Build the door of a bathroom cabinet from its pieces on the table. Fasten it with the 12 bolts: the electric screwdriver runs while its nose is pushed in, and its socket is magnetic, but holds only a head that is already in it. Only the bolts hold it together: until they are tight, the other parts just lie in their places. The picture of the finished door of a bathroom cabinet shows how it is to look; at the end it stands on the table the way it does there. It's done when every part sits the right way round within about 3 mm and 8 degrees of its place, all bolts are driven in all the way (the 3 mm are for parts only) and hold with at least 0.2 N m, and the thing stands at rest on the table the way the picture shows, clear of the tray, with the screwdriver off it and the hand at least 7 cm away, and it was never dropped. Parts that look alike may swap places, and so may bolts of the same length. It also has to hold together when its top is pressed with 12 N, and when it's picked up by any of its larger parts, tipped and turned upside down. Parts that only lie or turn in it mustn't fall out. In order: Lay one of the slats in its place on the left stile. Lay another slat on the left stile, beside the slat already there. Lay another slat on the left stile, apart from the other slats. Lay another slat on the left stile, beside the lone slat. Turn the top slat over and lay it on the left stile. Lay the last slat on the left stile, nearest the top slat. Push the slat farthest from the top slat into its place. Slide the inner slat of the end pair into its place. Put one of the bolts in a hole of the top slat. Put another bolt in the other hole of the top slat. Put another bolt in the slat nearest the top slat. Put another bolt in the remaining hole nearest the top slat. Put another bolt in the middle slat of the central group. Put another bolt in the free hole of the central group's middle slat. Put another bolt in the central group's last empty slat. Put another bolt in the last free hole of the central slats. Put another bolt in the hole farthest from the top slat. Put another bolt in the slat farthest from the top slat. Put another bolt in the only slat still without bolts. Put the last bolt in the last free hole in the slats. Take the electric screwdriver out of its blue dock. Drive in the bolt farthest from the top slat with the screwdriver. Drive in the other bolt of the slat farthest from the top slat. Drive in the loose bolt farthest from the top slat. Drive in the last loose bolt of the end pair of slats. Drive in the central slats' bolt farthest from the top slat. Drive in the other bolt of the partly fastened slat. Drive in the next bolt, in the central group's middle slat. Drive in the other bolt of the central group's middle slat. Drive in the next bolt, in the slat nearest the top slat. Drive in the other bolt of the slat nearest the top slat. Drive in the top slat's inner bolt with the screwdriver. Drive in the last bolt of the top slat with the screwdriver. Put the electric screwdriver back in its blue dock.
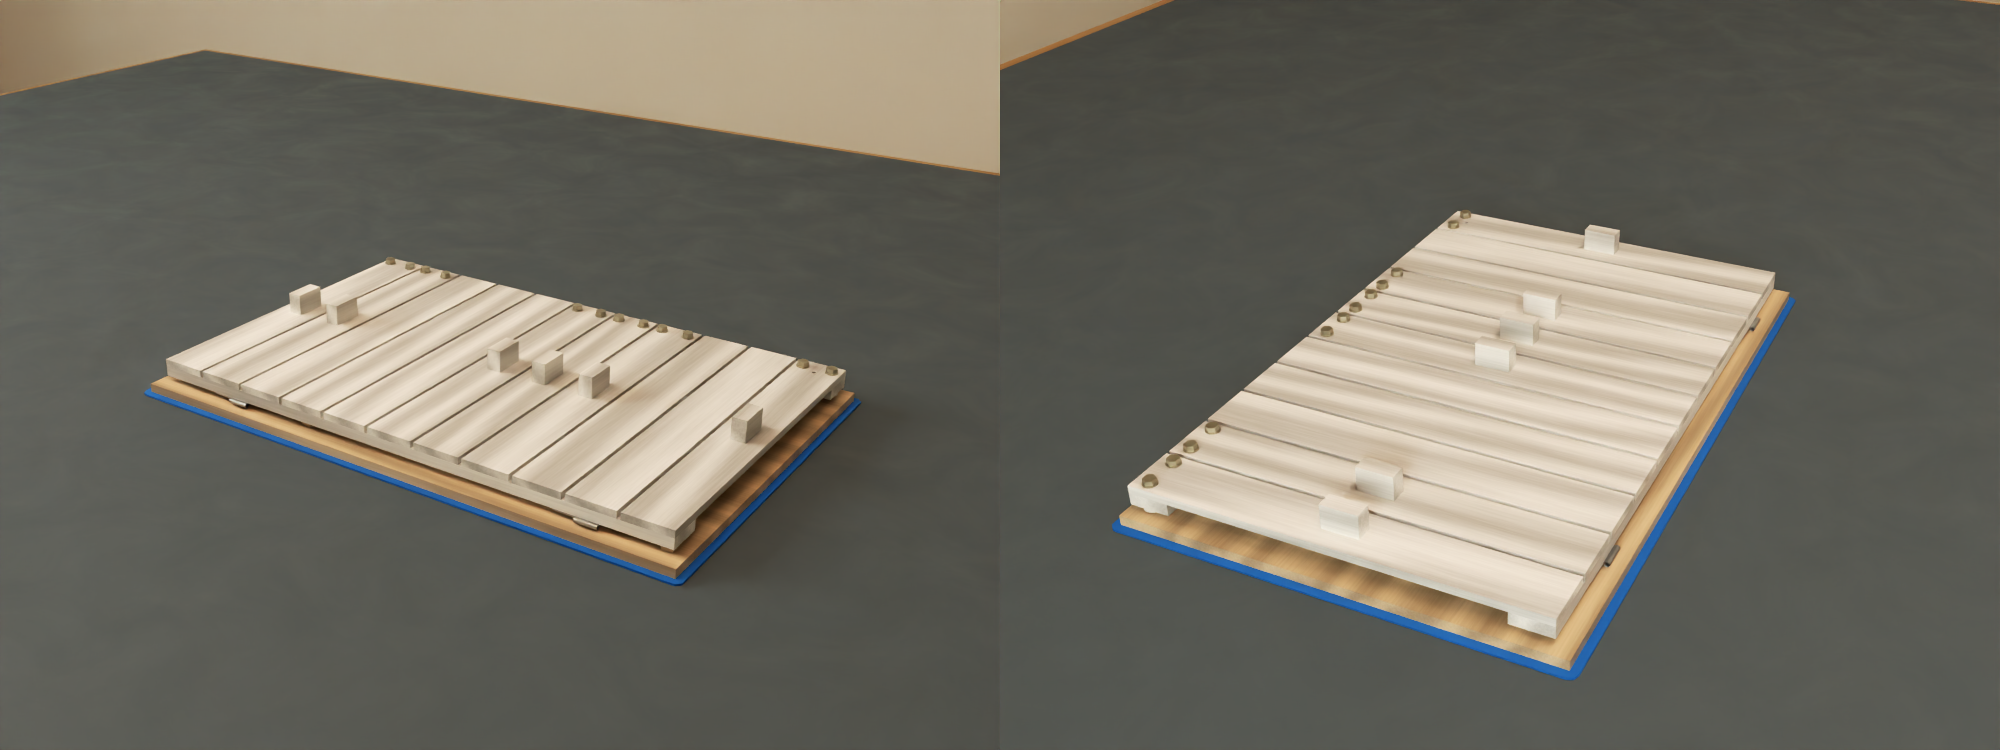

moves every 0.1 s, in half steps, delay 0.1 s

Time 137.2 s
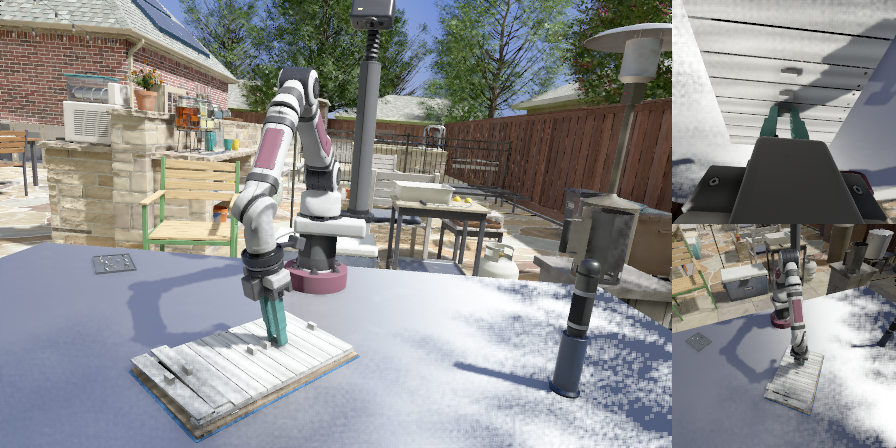C513 R485596422515597517427500568017

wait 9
R500504500500500500515
R500502500500500500510
hold
hold
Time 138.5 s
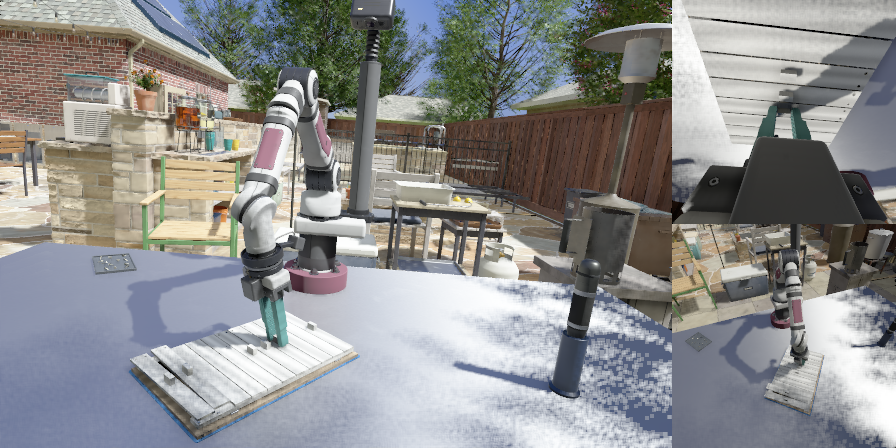C513 R485596422516597517427500568028

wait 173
R500498500
R501496502
R501492502
R500486500
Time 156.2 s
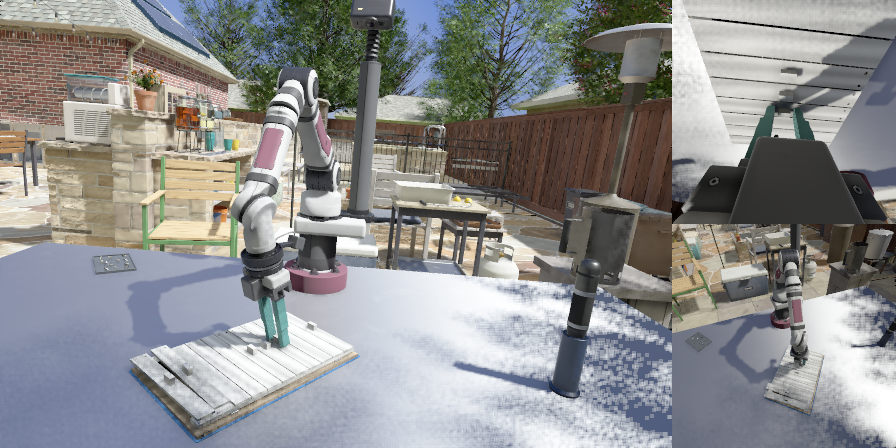C513 R485595422516597517427500568027

R497478497
R492472493498500501500
R486470484497500503500
R473470470495500504500
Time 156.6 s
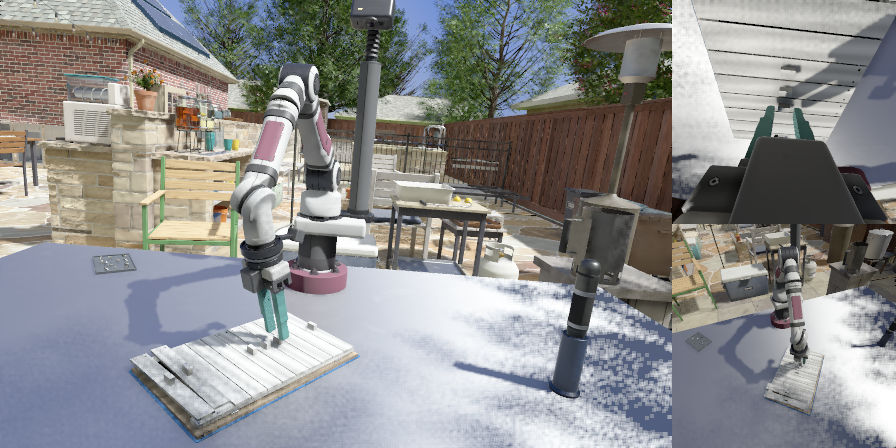C513 R484591422516597517427500568027

R456474456494498507505
R441484441493498508500
R432492432492496510503
R427500426490496511500
